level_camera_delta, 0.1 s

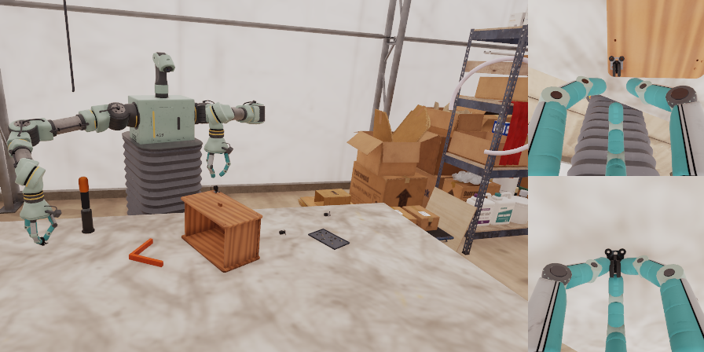R -755 659 1137, 0 100 1, -70 0 -71, 11, tips 0 -15 145, 11 6 144, -11 6 144. L -167 452 1376, 0 100 0, -32 0 -95, 27, tips 0 22 146, 18 -11 146, -18 -11 146. Base. Camera 705, 2 31 95, 100 -6 0

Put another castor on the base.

R500498499500500500489t500504498i497497498m503498499 L500500500500500500501t500500500i500500499m500500500 B500500500
